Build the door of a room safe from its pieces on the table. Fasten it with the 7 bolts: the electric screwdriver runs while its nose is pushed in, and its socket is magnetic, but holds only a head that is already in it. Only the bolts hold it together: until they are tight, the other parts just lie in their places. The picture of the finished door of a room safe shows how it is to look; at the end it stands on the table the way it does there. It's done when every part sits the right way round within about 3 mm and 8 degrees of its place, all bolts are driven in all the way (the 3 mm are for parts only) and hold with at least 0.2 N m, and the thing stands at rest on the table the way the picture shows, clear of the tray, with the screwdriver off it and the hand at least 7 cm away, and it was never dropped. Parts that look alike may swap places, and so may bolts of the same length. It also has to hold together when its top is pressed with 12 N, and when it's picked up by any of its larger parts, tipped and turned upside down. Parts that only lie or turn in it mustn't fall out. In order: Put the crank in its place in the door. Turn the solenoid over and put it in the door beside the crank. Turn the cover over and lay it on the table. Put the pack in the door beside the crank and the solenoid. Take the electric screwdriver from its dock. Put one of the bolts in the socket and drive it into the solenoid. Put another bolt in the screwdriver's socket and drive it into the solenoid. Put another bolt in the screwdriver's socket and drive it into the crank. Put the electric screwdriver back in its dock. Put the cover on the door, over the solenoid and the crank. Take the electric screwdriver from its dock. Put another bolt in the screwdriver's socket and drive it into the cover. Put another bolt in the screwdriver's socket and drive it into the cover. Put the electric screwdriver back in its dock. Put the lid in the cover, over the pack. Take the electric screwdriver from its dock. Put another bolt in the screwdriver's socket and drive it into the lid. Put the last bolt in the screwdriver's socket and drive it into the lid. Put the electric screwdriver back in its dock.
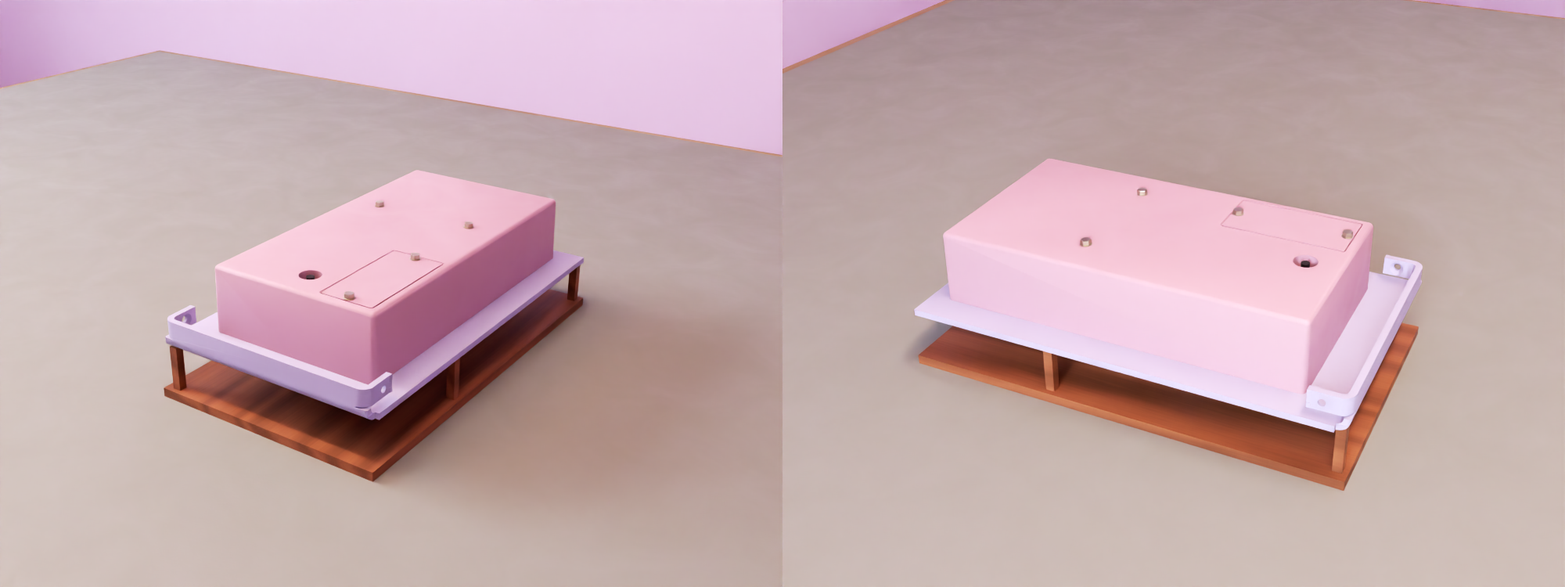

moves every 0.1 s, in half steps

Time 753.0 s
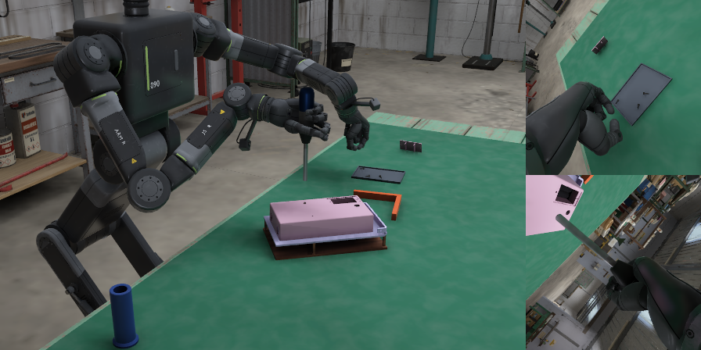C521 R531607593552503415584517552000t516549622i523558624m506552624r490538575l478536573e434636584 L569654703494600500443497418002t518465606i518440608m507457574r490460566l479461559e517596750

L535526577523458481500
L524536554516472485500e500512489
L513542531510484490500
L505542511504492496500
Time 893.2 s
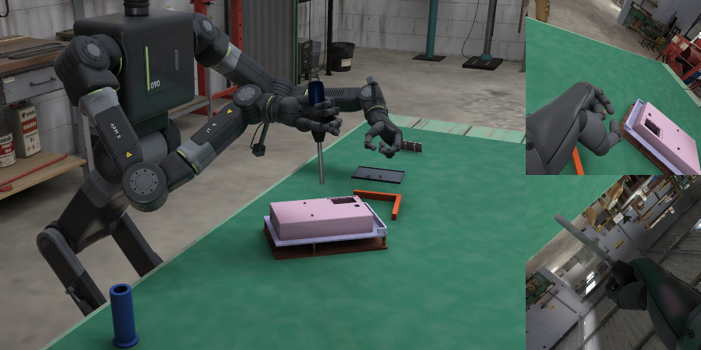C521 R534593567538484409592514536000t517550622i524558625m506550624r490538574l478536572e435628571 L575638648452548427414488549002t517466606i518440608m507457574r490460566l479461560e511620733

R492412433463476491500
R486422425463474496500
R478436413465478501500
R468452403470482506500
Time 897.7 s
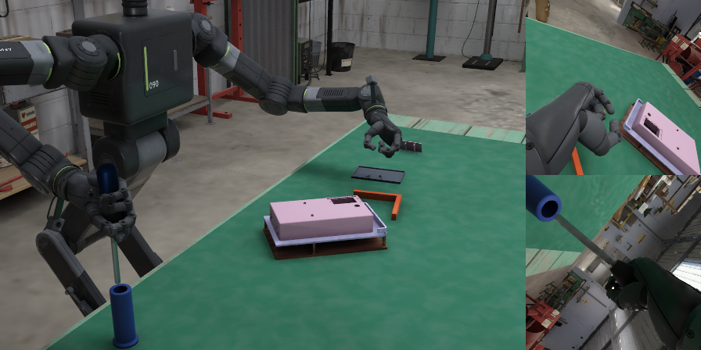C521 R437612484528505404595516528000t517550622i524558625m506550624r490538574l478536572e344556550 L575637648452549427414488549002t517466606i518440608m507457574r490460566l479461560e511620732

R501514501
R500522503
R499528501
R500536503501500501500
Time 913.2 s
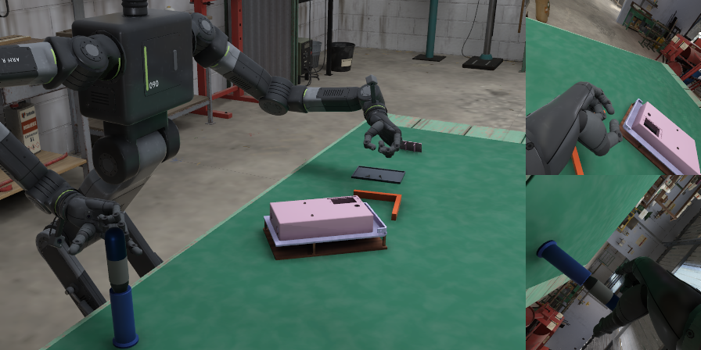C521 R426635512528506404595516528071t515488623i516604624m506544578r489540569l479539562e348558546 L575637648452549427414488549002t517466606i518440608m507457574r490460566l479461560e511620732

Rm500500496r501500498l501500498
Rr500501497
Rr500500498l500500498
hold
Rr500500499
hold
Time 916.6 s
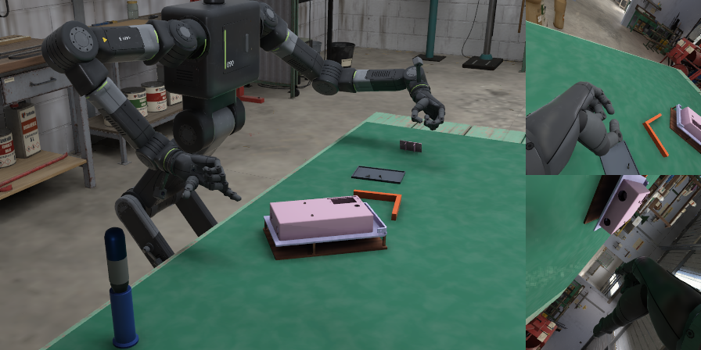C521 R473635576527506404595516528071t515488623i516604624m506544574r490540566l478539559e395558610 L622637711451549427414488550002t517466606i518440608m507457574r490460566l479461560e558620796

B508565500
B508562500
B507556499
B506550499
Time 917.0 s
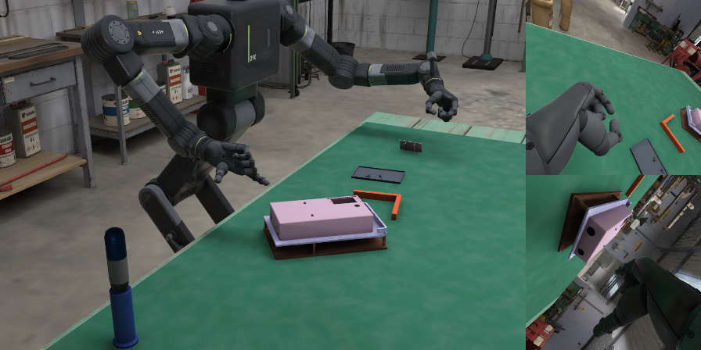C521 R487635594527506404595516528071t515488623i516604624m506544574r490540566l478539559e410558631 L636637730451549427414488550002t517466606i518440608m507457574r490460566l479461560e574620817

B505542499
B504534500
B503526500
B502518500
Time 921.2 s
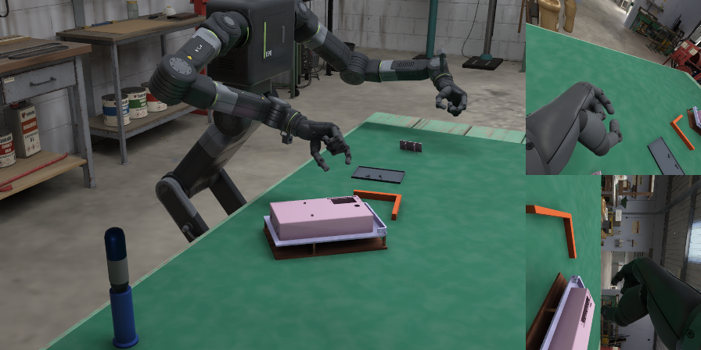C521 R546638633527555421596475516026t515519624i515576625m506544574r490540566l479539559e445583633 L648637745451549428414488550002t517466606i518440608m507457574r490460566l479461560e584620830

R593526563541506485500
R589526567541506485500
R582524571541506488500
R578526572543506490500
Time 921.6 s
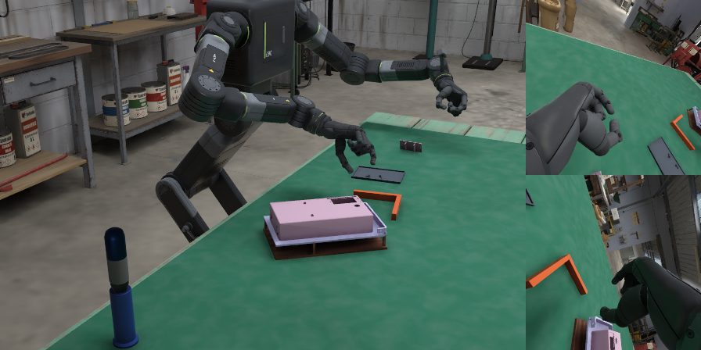C521 R566645648530574440593463501030t515516624i515578625m506544574r490540566l479539559e462594633 L648638745451549428414488550002t517466606i518440608m507457574r490460566l479461560e584620830

R575528575543506490500e576546516
R569526578543506490500
R563522583541506491500
R559518588541506491500
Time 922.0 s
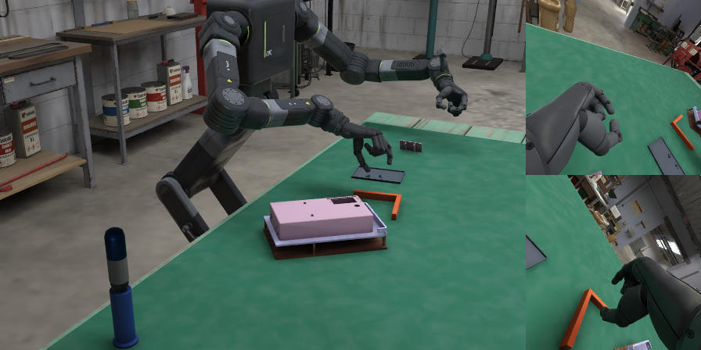C521 R580650665533587463590460485030t515516624i515578625m506544574r490540566l479539559e476603637 L648638745451549428414488550002t517466606i518440608m507457574r490460566l479461560e584619830

R560514589541504491500e566542531
R557510592541504494500
R553508593541504494500
R550510596543504495500e556540544
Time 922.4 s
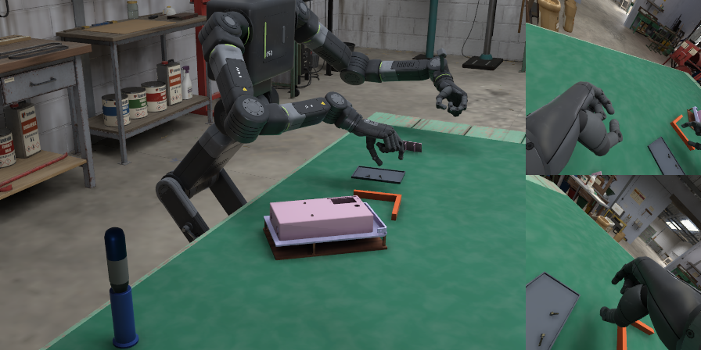C521 R592653684536593487588462471030t515516624i515578625m506544574r490540566l479539559e489612643 L648638746451548427414488550002t517466606i518440608m507457574r490460566l479461560e584620830

R552512600543504495500
R551512603541504497500
R549512606541504497500e554540559
R546510600540504498500
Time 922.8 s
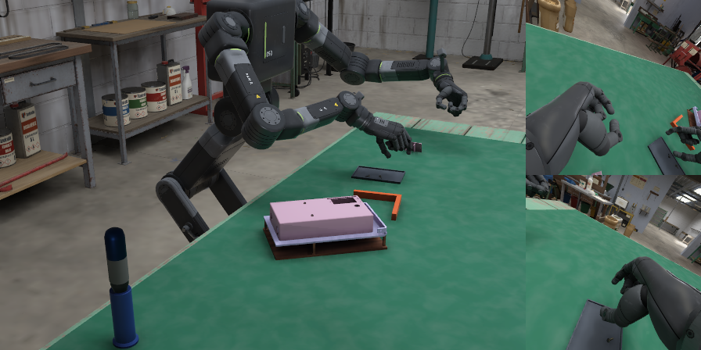C521 R602655705537592512586471459030t515516624i515578625m506544574r490540566l479539559e499620654 L648638746451548427414488550002t517466606i518440608m507457574r490460566l479461560e584620830

R545510599541502499500
R542510601540502501500e542530565
R539510604540502501500
R536510607540502501500
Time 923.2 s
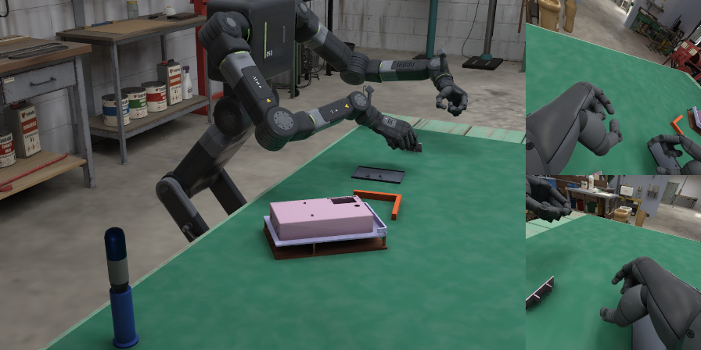C521 R610657726537586536586484451030t515516624i515578625m506544574r490540566l479539559e508626667 L648638746451548427414488550002t517466606i518440608m507457574r490460566l479461560e584620830

R533512607538502502500e534526576
R529512600532502502500
R525508581527502502500
R518508560521500502500
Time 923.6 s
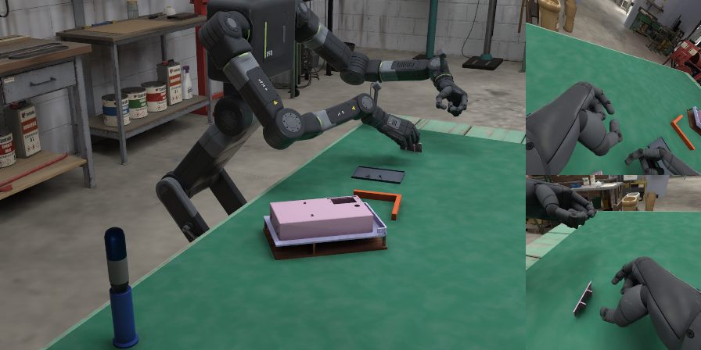C521 R617659745535577553586497448030t515516624i515578625m506544574r490540566l479539559e514630681 L648638746451548427414488550002t517466606i518440608m507457574r490460566l479461560e584620830

R513508543516500502500
R508506526508500500500
hold
hold
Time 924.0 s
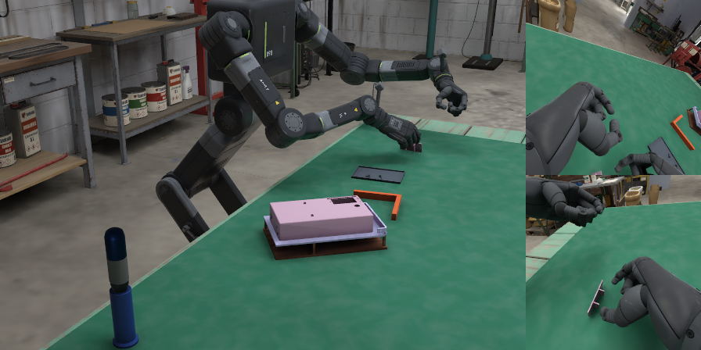C521 R618660750535574557586500448030t515516624i515578625m506544574r490540566l479539559e515631686 L648638746451548427414488550002t517466606i518440608m507457574r490460566l479461560e584620830

hold
hold
R497498500
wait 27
R499500501
R501506504e504498504
R503516511501500499500
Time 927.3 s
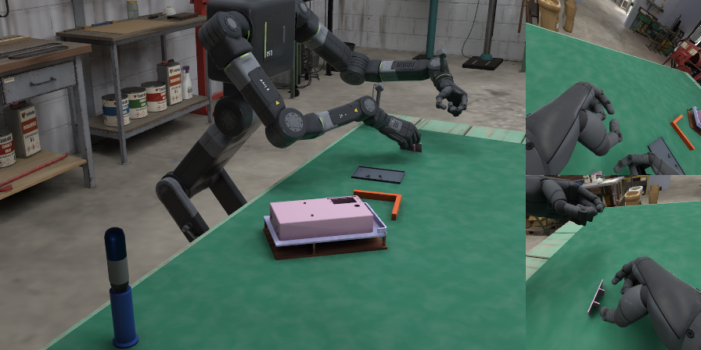C521 R619662750535574557586500448030t515516624i515578625m506544574r490540566l479539559e516631687 L648638746451548427414488550002t517466606i518440608m507457574r490460566l479461560e584620830

R505526517
R507530521
R508524520e512498521
R508518517e515492513
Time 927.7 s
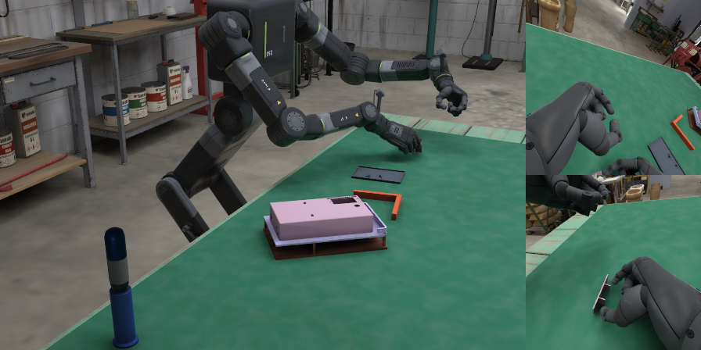C521 R620667754535574558586500448030t515516624i515578625m506544574r490540566l479539559e517632691 L648638746451548427414488550002t517466606i518440608m507457574r490460566l479461560e584620830

R508514511e517490509
R505510509
R503504503
hold
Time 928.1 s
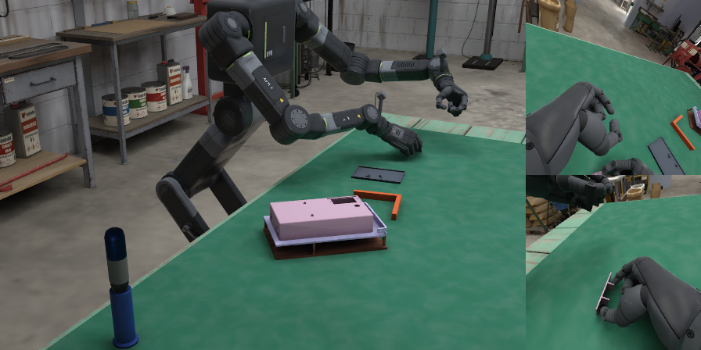C521 R622669756535574558586500448030t515516624i515578625m506544574r490540566l479539559e519631692 L648638746451548427414488550002t517466606i518440608m507457574r490460566l479461560e584620830

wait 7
Rt500505500i500496500
Rt500511500i500490500
Rt500512500i500488500
Rt500511500i500488500
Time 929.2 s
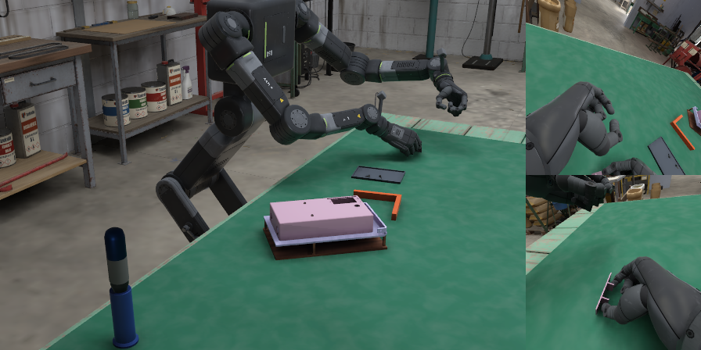C521 R622669756535574558586500448017t515524624i515570625m506543574r490540566l479539559e519631692 L648638746451548427414488550002t517466606i518440608m507457574r490460566l479461560e584620830

Rt501500500i500498500
Rt500505498i501494498m500500498r500500498l500500499
Rt501510497i502489496m500500497r500500497l501500497
Rt501513496i502488496
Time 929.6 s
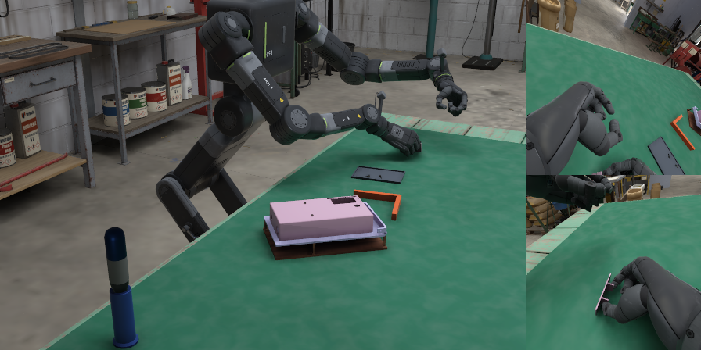C521 R622669756535574558586500448015t515525624i515567625m506544573r490540565l479539558e519631692 L648638746451548427414488550002t517466606i518440608m507457574r490460566l479461560e584620830

R497498500t501514497i502487497m500500497r500500497l501501497
Rt501514497m500500497r500500497l501500497
Rm500500497
Rm500500497r500500497l500500498
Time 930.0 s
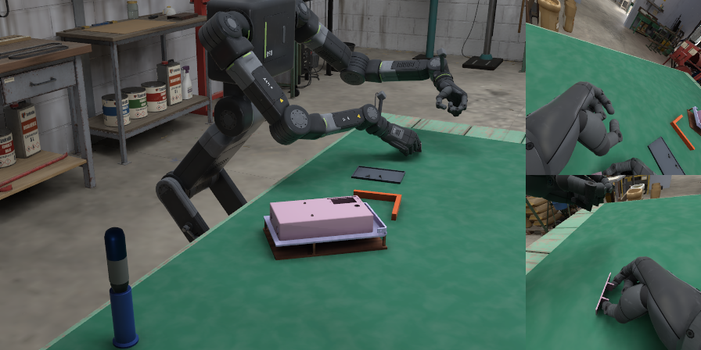C521 R622669756535574558586500448015t515526624i516568625m507544569r490540561l480539554e519631693 L648638746451548427414488550002t517466606i518440608m507457574r490460566l479461560e584620830

Rm500500497l500500498
Rm500500497r500501497
Rm500500497l500501498
Rm500500497
Rm500501498r499501498
Rm500501498l500501499
Rr499501499
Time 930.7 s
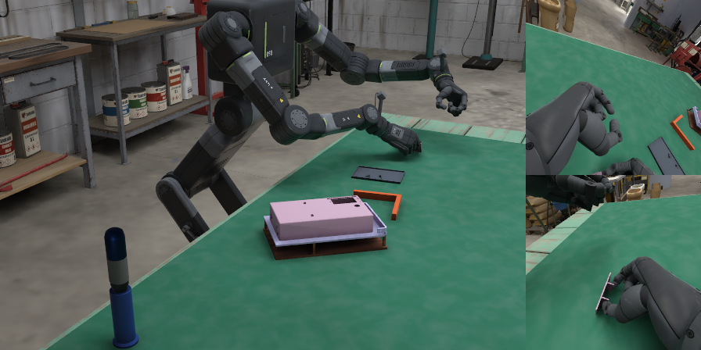C521 R622669756535574558586500448015t515526624i516568625m507545563r490542556l478541551e519631693 L648638746451548427414488550002t517466606i518440608m507457574r490460566l479461560e584620830

Rr500502499
Rl500501500
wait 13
Rt502513497
hold
hold
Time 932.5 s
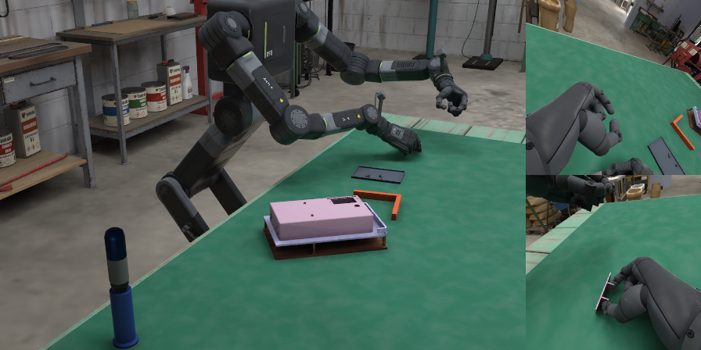C521 R622669756535574558586500448015t516526624i516568625m507545563r490543556l478542551e519631693 L648638746451548427414488550002t517466606i518440608m507457574r490460566l479461560e584620830

hold
Rt501513497
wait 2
R497496500e506494497
R499486499e512486486
R497470494e518478475
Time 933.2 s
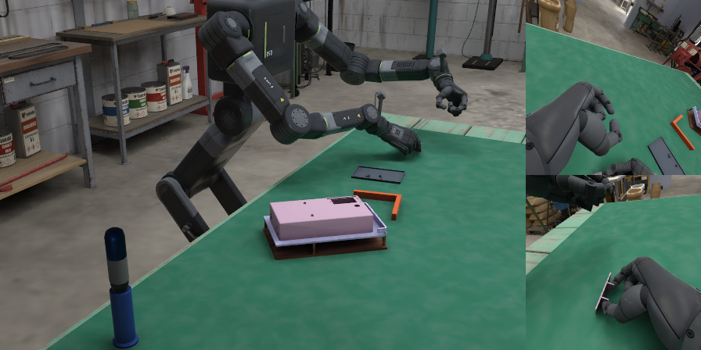C521 R622669756535574558586500448015t516526624i516567625m507545563r490543556l478542551e520630691 L648638746451548427414488550002t517466606i518440608m507457574r490460566l479461560e584619830

R493444484503500500500
R489422471504498499500e510470444 L496496498t500503501i500497500
R486412447507494499500 L490496493499502496500t500509501i499492500
R482416426508492500500 L485494484497504491500t499514500i498486499
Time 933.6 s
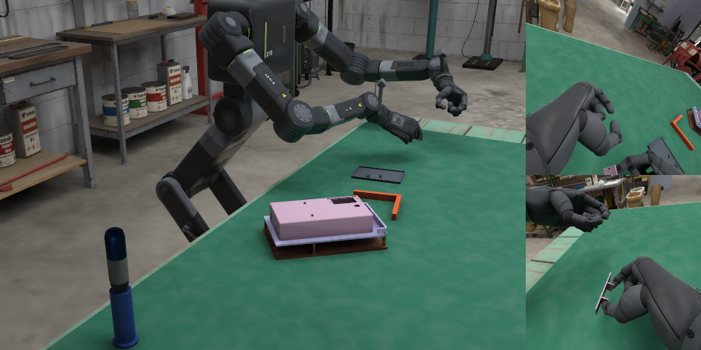C521 R620656751535572560586500449015t516526624i516567625m507545563r490543556l478542551e521624681 L648638745451549427414489550007t517469607i518437608m507457575r490460566l479461560e584620830

R477428409511490500500 L471494470493508484500t498514501i498486499
R474436403511488497500e465452400 L459492457488510476500t498510502
R471444395511488497500 L443488441482516461500t499505500
R473446390513488499500 L435482432478520451500i500498500
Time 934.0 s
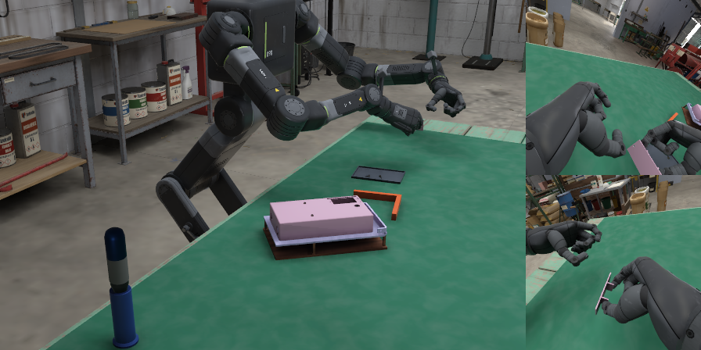C521 R616643732531567567589503455015t516526624i516567625m507545563r490543556l478542551e515616661 L641636737454551427418506556028t515483608i516423607m507457575r490460566l479461560e581624829

R473456390514488500500e457428409 L431478431476524446500
R473462390514488497500 L432478435474526444500
R473468396513488499500 L436480439476526446500
R471474403513490499500 L442484442476524449500
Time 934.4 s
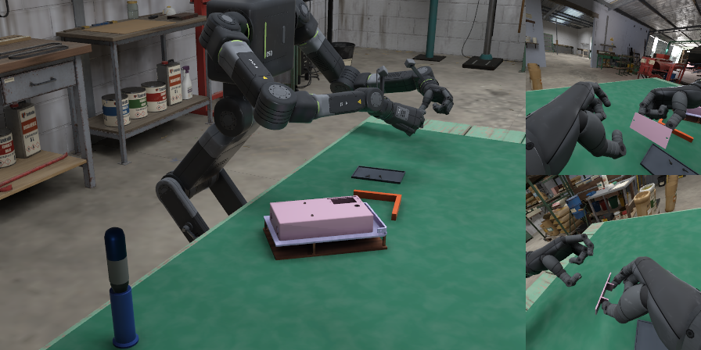C521 R610635711526561575593506463015t516526624i516567625m507545563r490543556l478542551e506602645 L629633724462555426437543565029t516483607i516422607m507457575r490460566l479461560e575631822

R474476403511492500500e453460459 L442486442476524449500
R471484400511492500500e442508478 L442488439476524449500
R468488400511490500500 L438488435476524449500
R464494396511490497500 L434494428476524446500
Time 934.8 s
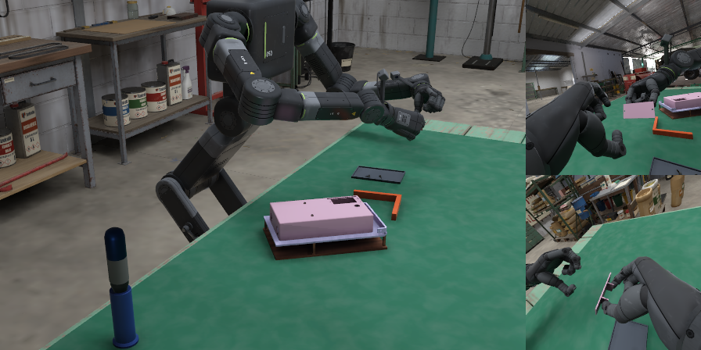C521 R605632692522555581594509468015t516526624i516567625m507545563r490543556l478542551e496599639 L618630712469555423468571563029t516483607i516422607m507457575r490460566l479461560e571636812

R467500404509490497500 L438502426477522450500
R472518424507492499500 L446510430481518457500e489504442
R483528459 L460514441485514470500e501496460
R493534496503498500500 L473518454491508481500
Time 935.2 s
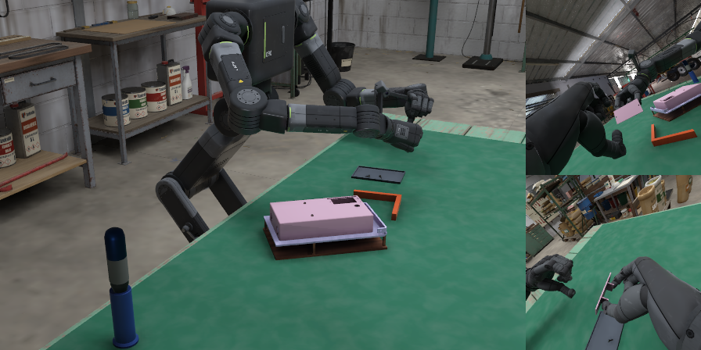C521 R600635676518550584596510473015t516526624i516567625m507545563r490543556l478542551e489605640 L608631697475553419499583555029t516483607i516422607m507457575r490460566l479461560e568637801

R501528521 L485518467495504491500e505496479
R504522533 L489516474
R502512526 L495510483
hold
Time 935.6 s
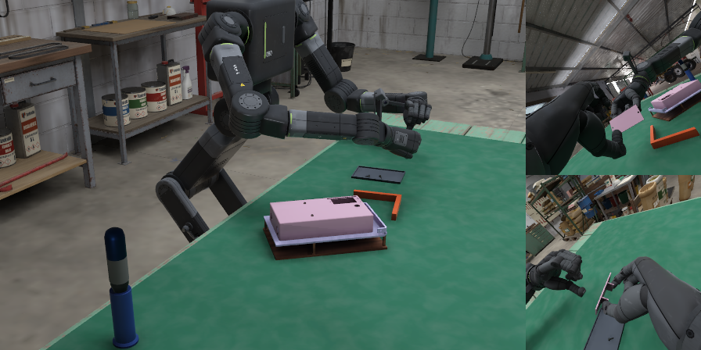C521 R600639679518550585596510474015t516526624i516567625m507545563r490543556l478542551e490608642 L606635692475552418503585553029t516483607i516422607m507457575r490460566l479461560e569637797

hold
hold
hold
R500498503 L499498501
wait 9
Rt500513497
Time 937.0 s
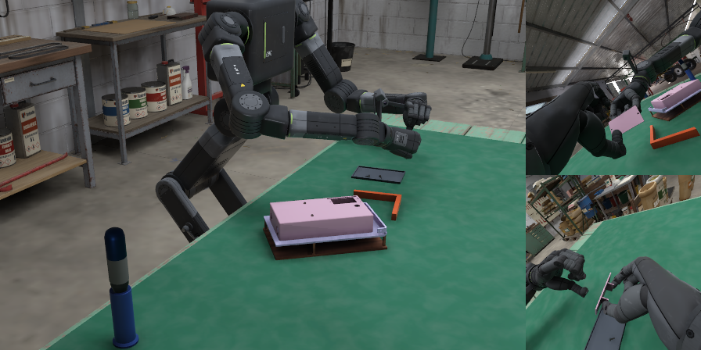C521 R600640680518550585596510474015t516526624i516567625m507545563r490543556l478542551e490608642 L605635691475552418503585553029t516483607i516422607m507457575r490460566l479461560e568637797

hold
hold
Rt501513497
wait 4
Rt502513497
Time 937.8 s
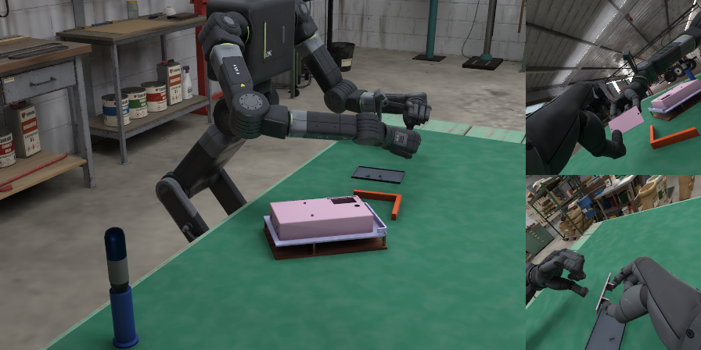C521 R600640680518550585596510474015t515526624i516567625m507545563r490543556l478542551e490608642 L605635691475552418503585553029t516483607i516422607m507457575r490460566l479461560e568637797

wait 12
Rt501513497
hold
hold
hold
hold
hold
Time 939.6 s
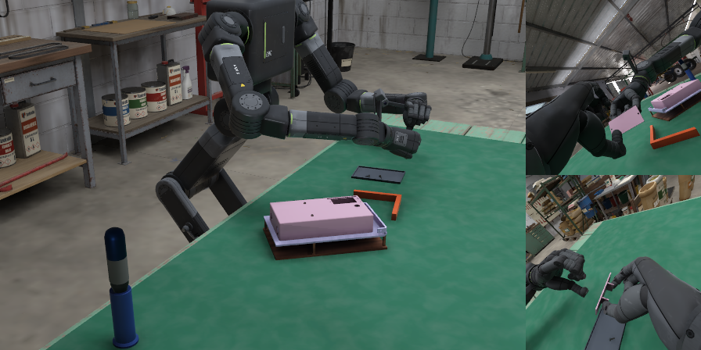C521 R600640680518550585596510474015t516526624i516567625m507545563r490543556l478542551e490608642 L605635691475552418503585553029t516483607i516422607m507457575r490460566l479461560e568637797

L499502496501500499500
L497506486503500500500
L495512477
L492516474
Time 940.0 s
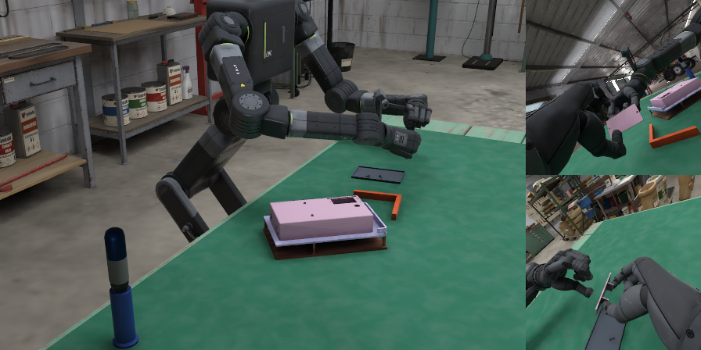C521 R600640680518550585596510474015t516526624i516567625m507545563r490543556l478542551e490608642 L605636688475553419503584554029t516483607i516422607m507457575r490460566l479461560e569636795

L489518477
L491514481
L493510487
L495508489
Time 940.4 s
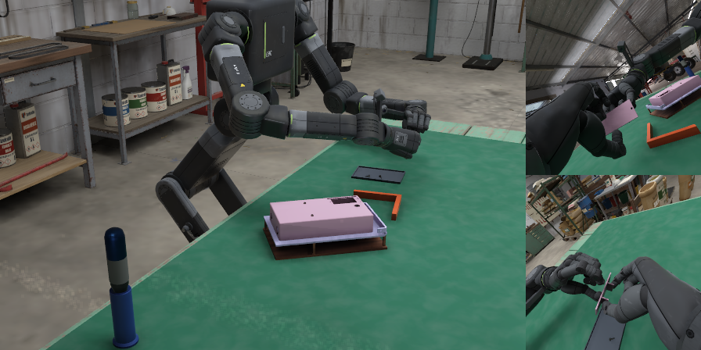C521 R600640680518550585596510474015t516526624i516567625m507545563r490543556l478542551e490608642 L603640683475553419503584554029t516483607i516422607m507457575r490460566l479461560e568636791

L496504493
hold
hold
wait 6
L498496504
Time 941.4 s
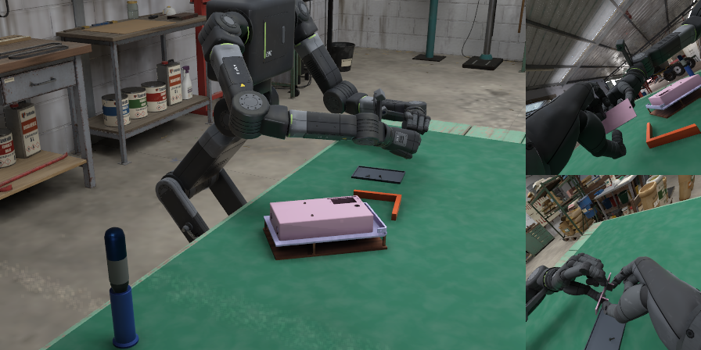C521 R600640680518550585596510474015t516526624i516567625m507545563r490543556l478542551e490608642 L603641683475553419503584554029t516483607i516422607m507457575r490460566l479461560e567636790

hold
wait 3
Lt501497500i500503501
L499498501t502491500i501509501
Lt502488500i501512501
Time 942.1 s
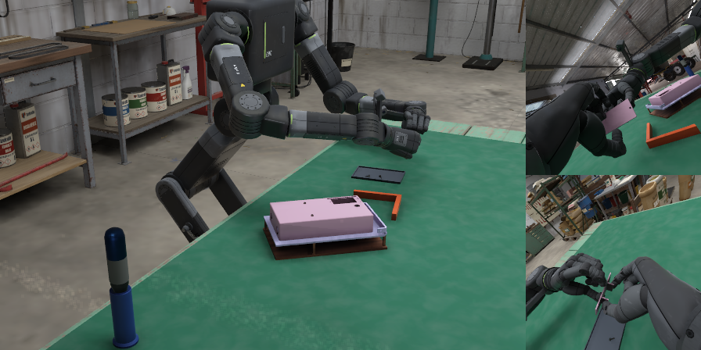C521 R600640680518550585596510474015t516526624i516567625m507545563r490543556l478542551e490608642 L603640683475553419503584554027t516482607i516424608m507457575r490460566l479461560e567636790

Lt501490500i501512500
Lt500499500i500500499
Lt499502498i500502497m500500498r500499499l500500499
Lt500501498i501502497m500500497r500500498l501500498
